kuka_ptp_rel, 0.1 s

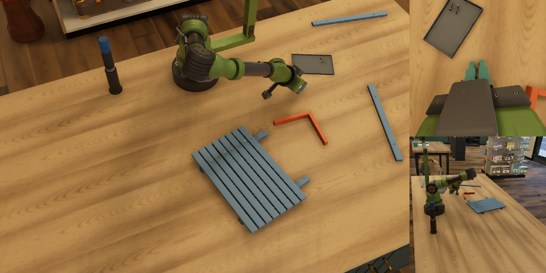R joints 25 64 70 133 -78 23 -19, 204 306 18, -18 61 -77, 96 28 0, 11. Camera 1026 -385 1171, -53 22 -82, 38 92 -1

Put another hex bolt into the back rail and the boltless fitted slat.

GRIP(6.6)
